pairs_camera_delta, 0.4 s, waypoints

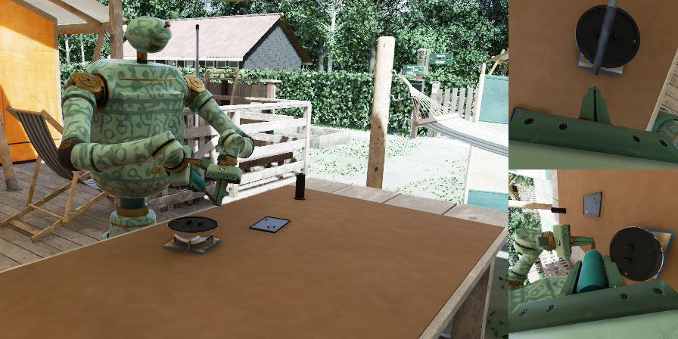R -171 36 1382, 29 43 86, 0 89 -45, 37. L -121 106 1549, -21 94 -26, -93 -10 36, 2. Base. Camera 522, 3 -98 -20

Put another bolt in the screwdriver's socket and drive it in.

R: position x=+1 y=+6 z=+19 rotation rx=+0.2 ry=+0.0 rz=-0.1 grip=-10 | L: position x=+0 y=+0 z=+0 grip=-1
